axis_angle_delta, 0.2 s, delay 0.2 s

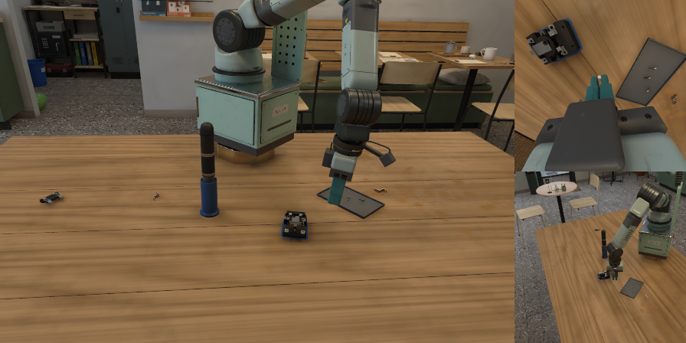R 160 415 61, 5 -9 -100, -93 -37 -1, 6. Camera 868 742 508, -70 -55 -45, -63 77 3

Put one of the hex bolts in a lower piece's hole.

position: 5.5 -1.7 -0.7; rotation: -0.91 -0.41 0.04 30.0; gripper: 0.0
